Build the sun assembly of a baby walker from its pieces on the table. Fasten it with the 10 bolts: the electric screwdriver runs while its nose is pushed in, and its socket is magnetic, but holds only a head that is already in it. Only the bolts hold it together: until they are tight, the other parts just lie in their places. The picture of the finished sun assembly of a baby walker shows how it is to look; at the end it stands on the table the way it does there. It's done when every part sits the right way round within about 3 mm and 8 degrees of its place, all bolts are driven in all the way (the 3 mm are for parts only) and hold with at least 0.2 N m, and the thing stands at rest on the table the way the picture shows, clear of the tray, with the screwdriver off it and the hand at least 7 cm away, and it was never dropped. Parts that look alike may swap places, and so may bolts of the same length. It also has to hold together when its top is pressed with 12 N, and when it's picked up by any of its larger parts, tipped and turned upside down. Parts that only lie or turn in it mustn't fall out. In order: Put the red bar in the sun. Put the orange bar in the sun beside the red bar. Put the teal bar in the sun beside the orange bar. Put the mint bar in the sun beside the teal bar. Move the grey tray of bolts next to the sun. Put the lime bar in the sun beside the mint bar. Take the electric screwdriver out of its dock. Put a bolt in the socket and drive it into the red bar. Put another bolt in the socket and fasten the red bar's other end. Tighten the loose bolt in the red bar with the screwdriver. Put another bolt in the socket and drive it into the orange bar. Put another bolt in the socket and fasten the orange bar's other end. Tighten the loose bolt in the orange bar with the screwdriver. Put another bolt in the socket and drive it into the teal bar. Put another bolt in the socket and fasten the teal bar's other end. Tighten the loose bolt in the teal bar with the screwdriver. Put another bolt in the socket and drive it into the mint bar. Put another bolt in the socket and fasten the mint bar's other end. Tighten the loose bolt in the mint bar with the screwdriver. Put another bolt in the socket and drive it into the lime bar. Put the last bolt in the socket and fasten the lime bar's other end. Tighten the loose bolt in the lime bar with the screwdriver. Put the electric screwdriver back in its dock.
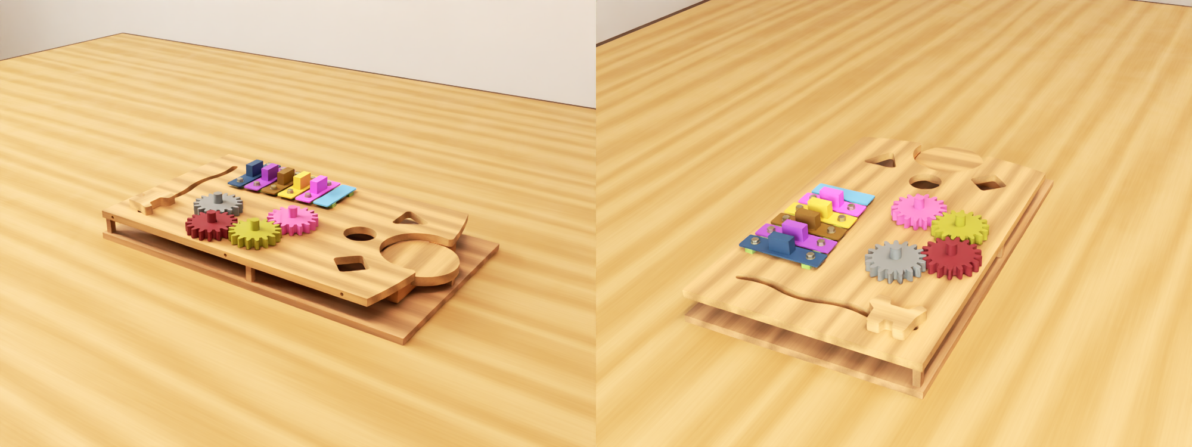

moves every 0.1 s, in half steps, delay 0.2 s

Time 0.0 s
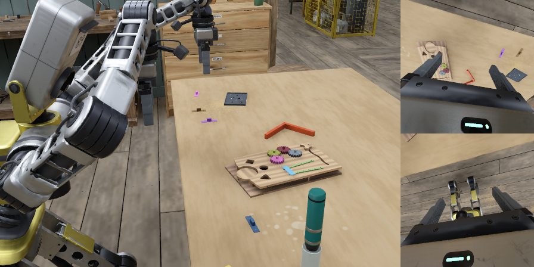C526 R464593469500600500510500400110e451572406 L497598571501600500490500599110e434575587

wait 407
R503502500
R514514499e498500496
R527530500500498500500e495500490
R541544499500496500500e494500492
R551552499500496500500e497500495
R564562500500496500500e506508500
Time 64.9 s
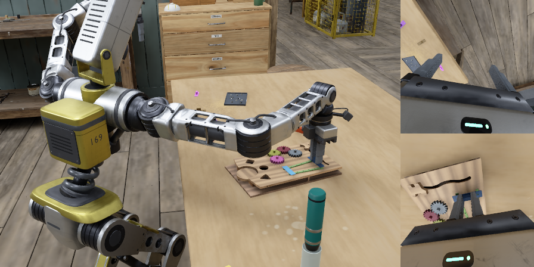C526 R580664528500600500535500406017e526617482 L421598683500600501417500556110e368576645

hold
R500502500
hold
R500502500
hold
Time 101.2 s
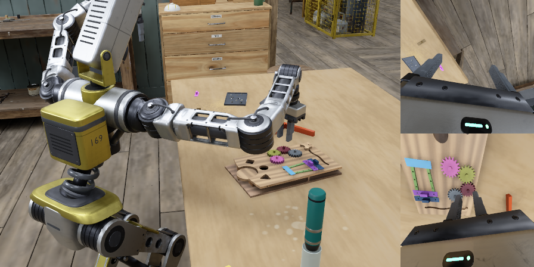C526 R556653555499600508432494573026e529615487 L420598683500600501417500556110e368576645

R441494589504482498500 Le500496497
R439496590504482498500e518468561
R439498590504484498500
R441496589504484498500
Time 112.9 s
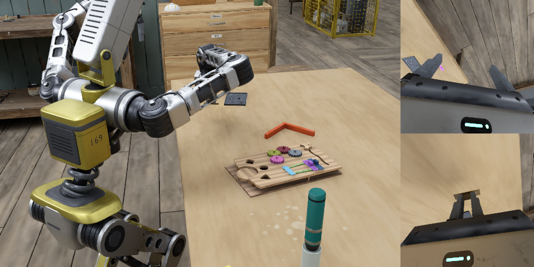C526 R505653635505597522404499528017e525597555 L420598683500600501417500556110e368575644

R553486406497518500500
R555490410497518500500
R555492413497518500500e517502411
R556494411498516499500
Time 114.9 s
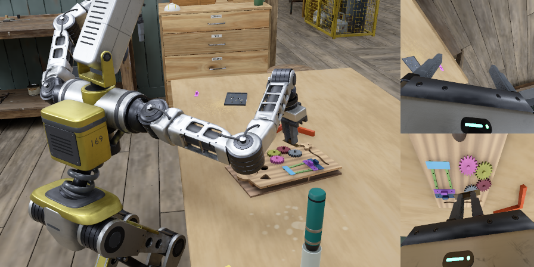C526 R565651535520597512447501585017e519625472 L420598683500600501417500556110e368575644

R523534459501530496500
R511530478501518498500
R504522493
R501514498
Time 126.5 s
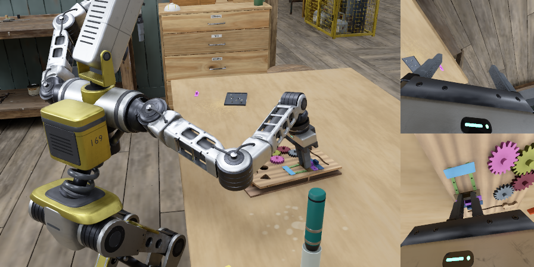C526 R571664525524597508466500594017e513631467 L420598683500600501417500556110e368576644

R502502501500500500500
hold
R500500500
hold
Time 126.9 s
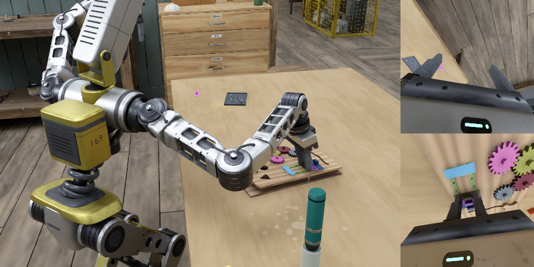C526 R571664525524597509466500594026e513631468 L420598683500600501417500556110e368576644

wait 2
R500496500
R496484499
R490470499
R479464500
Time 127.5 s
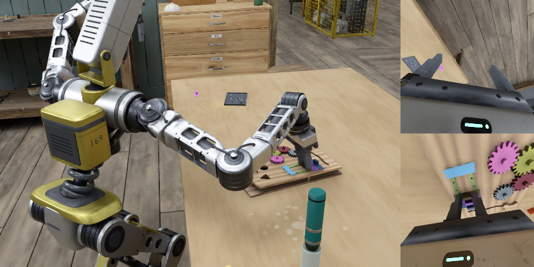C526 R571662525524597509466500594026e513631467 L421598683500600501417500556110e368576644

R467464501
R458474503
R454486504
R458494506e488498489
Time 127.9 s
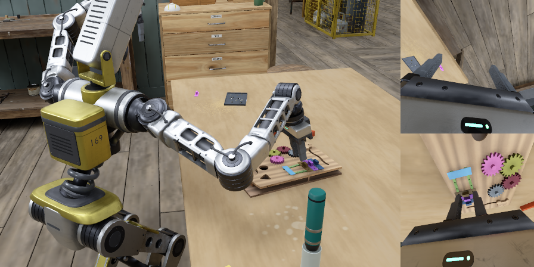C526 R564655525524597509466500594026e512631467 L420598683500600501417500556110e368576644

R466496505
R473498503e492490491
R483498501
R492498501
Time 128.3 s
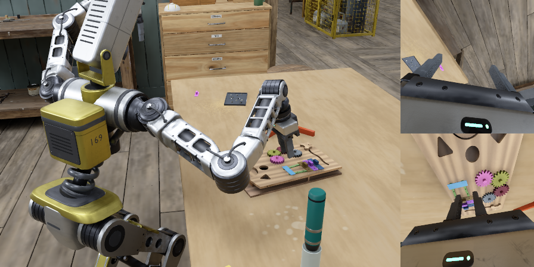C526 R556654526524597509466500594026e510630464 L420598683500600501417500556110e368576644

hold
hold
hold
hold
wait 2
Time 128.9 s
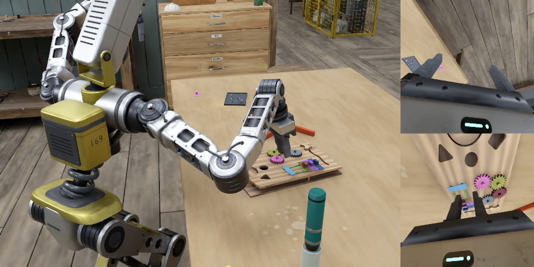C526 R555654526524597509466500594026e510630464 L420598683500600501417500556110e369576644

L503500500 B500500497
R499500492500502500500 L508500499500502500500 B500500490
R499502477500504500500 L521500497500504500500 B500500480
R495502466500506500500 L531500495500506500500 B500500471
R493500462500508500500 L537500495500508500500 B500500463
R492500461500508500500 L538500493500508500500 B500500455
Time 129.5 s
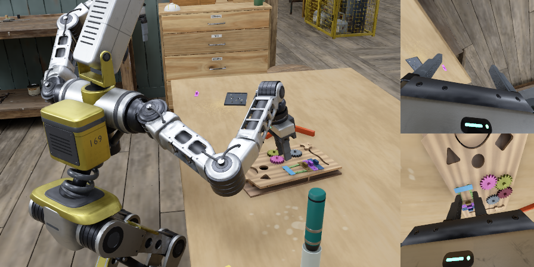C526 R554654517524597507472500596026e502632457 L430598682500600501421500561110e378576646

R490500462500508500500 L536500492500508500500 B500500447
R491500465499508502500 L533500489500508500500 B500500440
R488500468499506502500 L530500489500506500500 B500500434
R487500473500506500500 L528500490501506498500 B500500429
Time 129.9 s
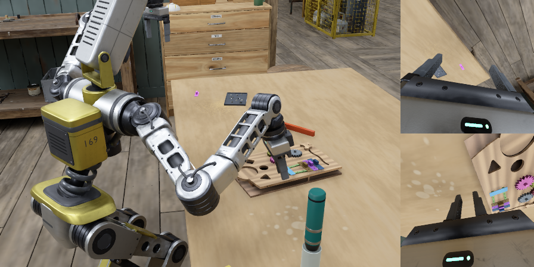C526 R544654483525597501495500600026e482634441 L462598673500600500438500578110e403576647

R487500478 L523500489 B500500426
R489500482500504500500 L516500490500504500500 B500500423
R492500488 L512500492 B500500421
R492500491500502500500 L509500492500502500500 B500500420
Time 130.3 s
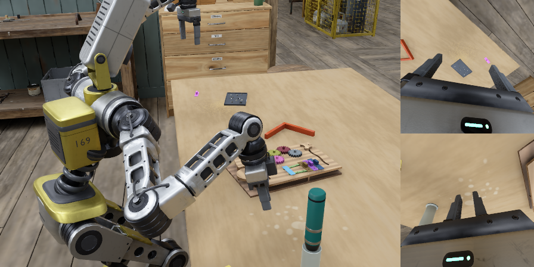C526 R527654454525597496518500598026e452635427 L491598657501600500457500590110e431576642

R495500493500502500500 L505500494 B500500420
B500500422
R503500503 L497500503 B500500425
R506500505e510504501 L493500508 B500500428
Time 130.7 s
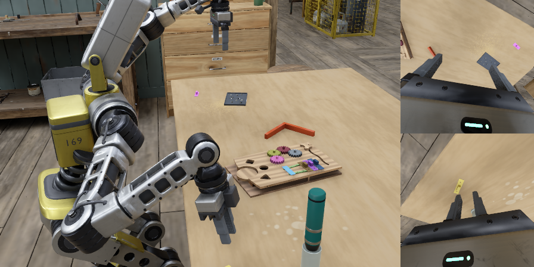C526 R500654426523597490543499590026e422636420 L518598632500600500482500598110e456576633

R510500506499498502500 L492500512501498498500 B500500432
R516500509500496500500 L492500515501496498500 B500500438
R519502511500494500500 L490500518500496500500 B500500445
R524500513500494500500 L487500524500494500500 B500500452
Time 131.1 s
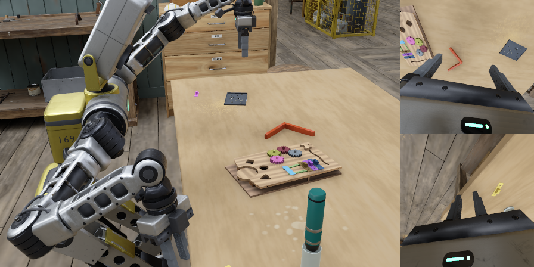C526 R475654410520597485561500579026e399636420 L534598608501600501503499600110e473575624

R528500514500494500500 L486500528500494500500 B500500460
R531500514500494500500 L486500531500494500500 B500500468
R533500513500494500500 L488500532500492500500 B500500477
R536500513500492500500e529492485 L487500533500492500500 B500500486
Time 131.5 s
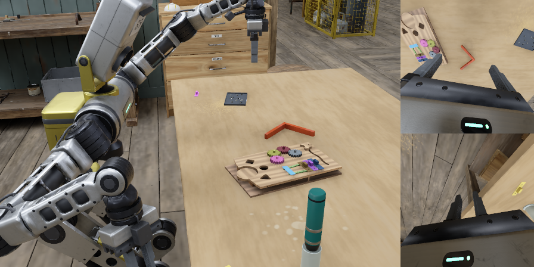C526 R462654404518597483568500573026e387633419 L540598596501600501512499599110e481575621

R539498516500492500500 L484500536499492502500
R536498516500492500500 L485500535499492502500
R526500512500494500500 L489500528500494500500
R514502505 L492500515
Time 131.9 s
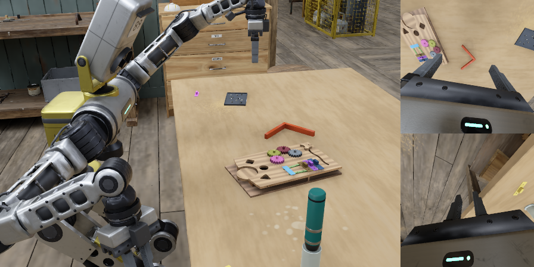C526 R465654406519597484566500575026e390630417 L539598598501600500510500600110e480576626

R506500502
L499500502
R502500501
hold
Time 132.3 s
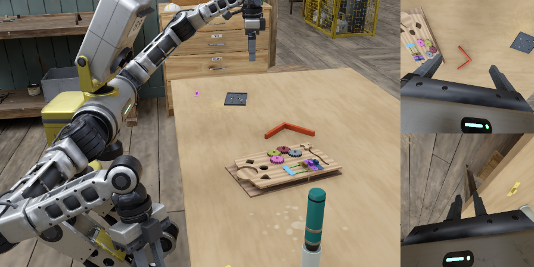C526 R468654407519597484565500576026e391629416 L538598601501600500508500600110e479576628

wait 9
R502500501500498500500
R514500505502486501500
R528502511502472504500
R538504515502466504500
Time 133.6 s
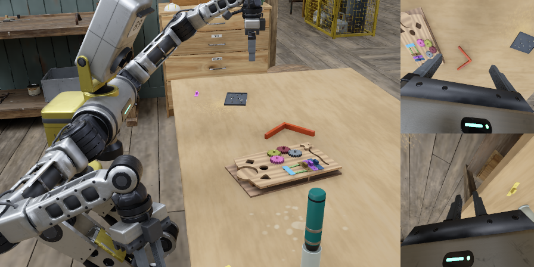C526 R469654408519597485562500579026e392629416 L537598602501600500508500600110e479576628

R542502516500464503500
R545500518500464503500
R548500518502464501500
R549500517502464501500
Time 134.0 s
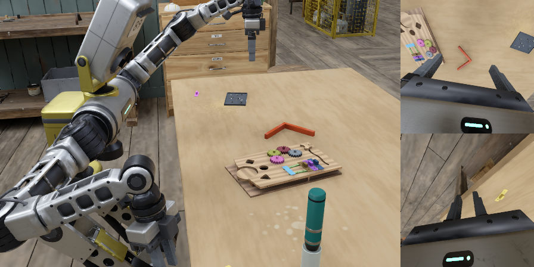C526 R477654410519598490541501591026e400624413 L537598602501600500508500600110e479576628

R551498518501464498500
R549500519501464498500
R545500518500464500500
R545502518501464498500
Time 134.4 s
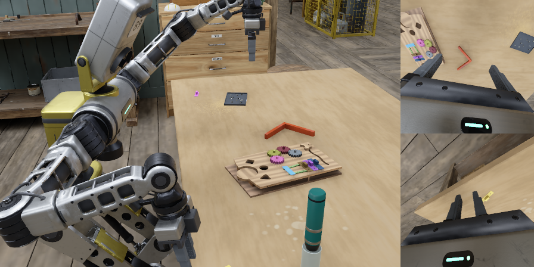C526 R489654415521598498511500599026e409620411 L537598602501600500508500600110e479576628

R545504518501464498500
R542506516500464497500
R539508513501464496500
R533514513501464496500
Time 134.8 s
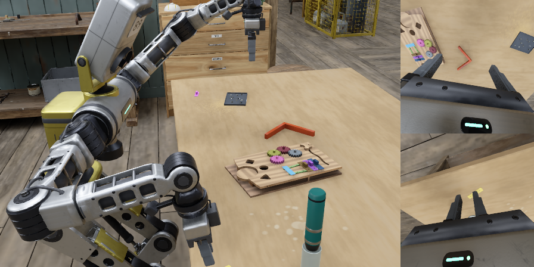C526 R499655419521598504483499599026e417616410 L538598602501600500508500600110e479576628

R529518512501464496500
R523522510501464496500
R517526507500468494500
R510524506500480497500
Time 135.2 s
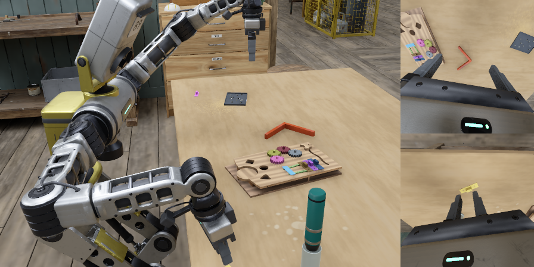C526 R505658421522597510460499592026e422615411 L537598602501600500508500600110e479576628

R506520505
R503514503
R500508500
R500504500
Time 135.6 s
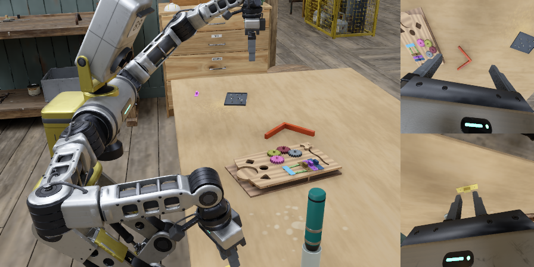C526 R508663423522597513449500586026e424615411 L537598602501600500508500600110e479576628

R502502501
hold
hold
hold
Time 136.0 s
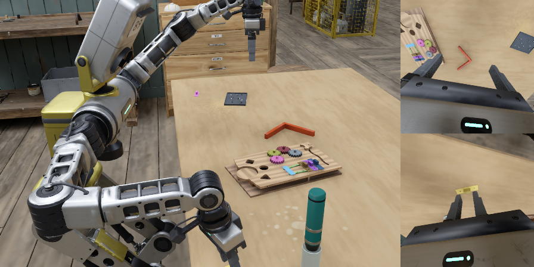C526 R508664423522597513449500586026e424615411 L537598602501600500508500600110e479576628

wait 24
R502510501
R506522502
R506528502
R505526504
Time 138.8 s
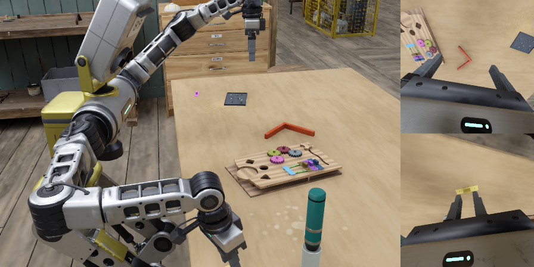C526 R508667423522597513449500586026e424616411 L537598602501600500508500600110e479576628

R503520503
R503512503
R502506501
R500504500
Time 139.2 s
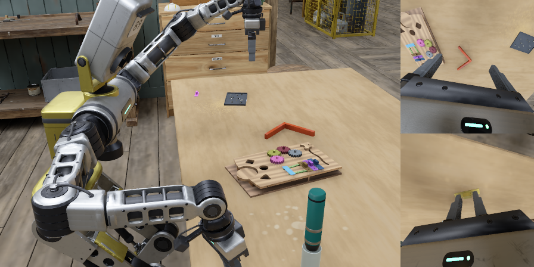C526 R509671424522597513449500586026e425616411 L537598602501600500508500600110e479576628

R500504500
hold
R500502500
R500502500500500500487
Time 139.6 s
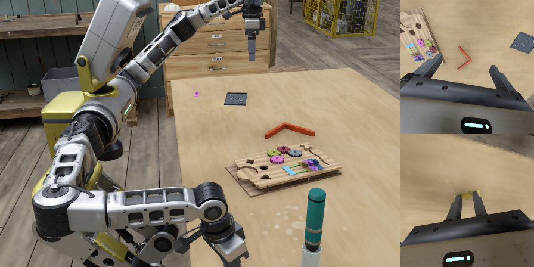C526 R509672424522597513449500586026e425616411 L537598602501600500508500600110e479576628

hold
hold
hold
hold
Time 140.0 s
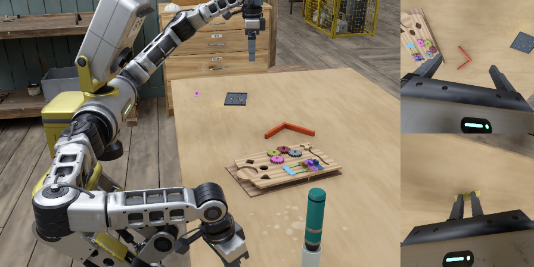C526 R509672424522597513449500586017e425616411 L537598602501600500508500600110e479576628

R500498500500500500495
hold
hold
R500500500
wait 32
R500490500
R500472500
R506454511500502500500e504484501
R514444526500504500500
R527446548500504500500
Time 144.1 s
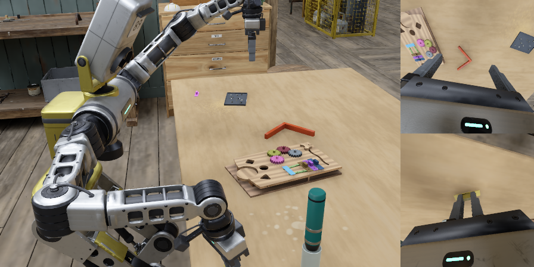C526 R509668424522597513449500586017e426615411 L537598601501600500508500600110e479576629

R538454565500504500500
R545460579500504500500e558470516
R545468585500504500500
R548474585500504500500
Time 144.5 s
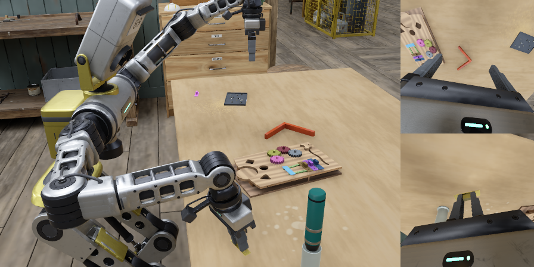C526 R517656438522597512452500588017e436609413 L537598602501600500508500600110e479576629

R550480586500504500500
R552484586501504498500
R555486588501504498500
R554488590e573474550
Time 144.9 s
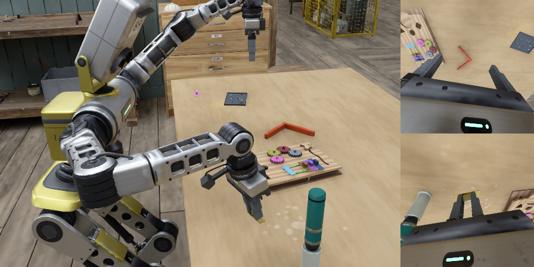C526 R527651455523597511455500589017e451604420 L537598601501600500508500600110e479576628

R551490587500502500500
R552492586500504500500
R552494586
R551496587500502497500
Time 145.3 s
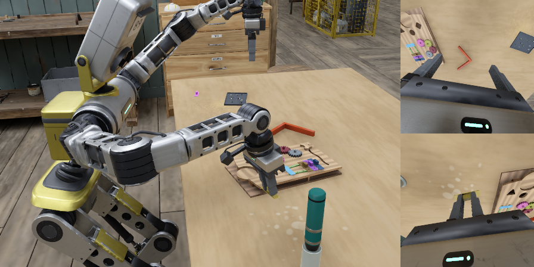C526 R538649474522597511457500590017e467599432 L537598602501600500508500600110e479576628

R551500587500504497500
R551502587501504498500
R550506589
R550508589500504500500
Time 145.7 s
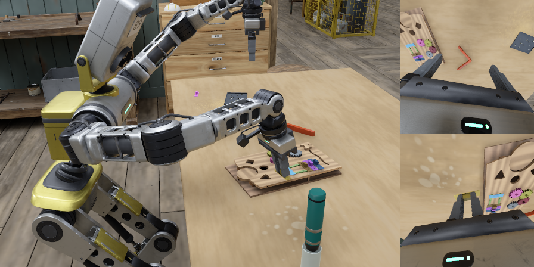C526 R550648494523597510459500591017e480598449 L537598602501600500508500600110e479576628

R550510586498504499500
R545516576500504497500
R538522563501504498500
R530528548501504498500
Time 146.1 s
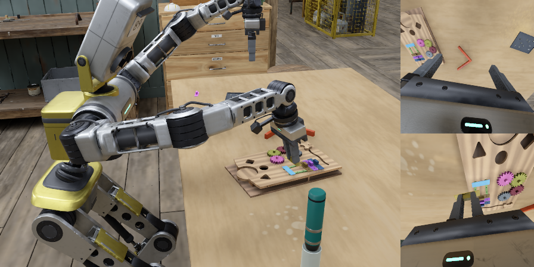C526 R561650513523597510462500592017e488601471 L538598602501600500508500600110e479576628

R521534534498504499500
R513532519498504499500
R506524505
R501514498
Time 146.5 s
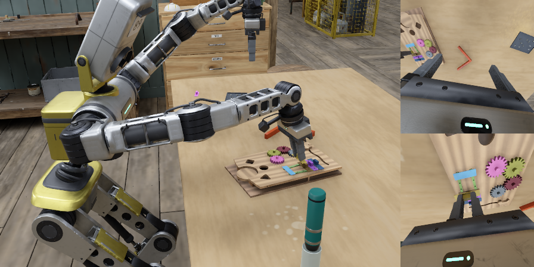C526 R566657523524597509465500594017e491606483 L537598602501600500508500600110e479576628

R500510497
R501506498
R501506498
hold
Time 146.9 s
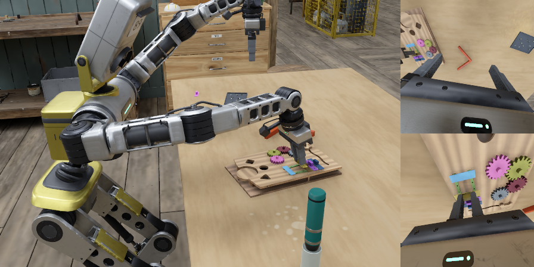C526 R567660523524597509465500594017e491607482 L537598602501600500508500600110e479576628

hold
hold
hold
hold
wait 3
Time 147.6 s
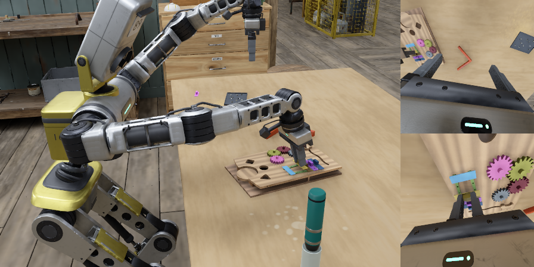C526 R567661523524597509465500594017e491608482 L537598602501600500508500600110e479576628

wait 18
R500508500
R502516501499500502500
R500516500
R499510502
R500506500
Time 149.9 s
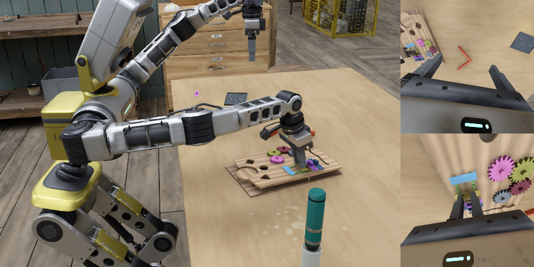C526 R567663523523597508465500594017e491609483 L538598602501600500508500600110e479576628

R500504500
R499504502
hold
hold
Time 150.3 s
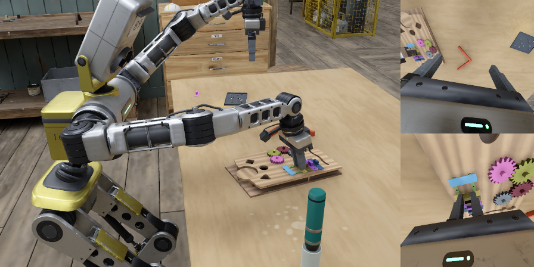C526 R567664523524597508465500594017e491609483 L537598602501600500508500600110e479576628

hold
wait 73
R500502500500500500515
R500502500500500500509 L489508512500490500500
L473520527500474500500e470502543
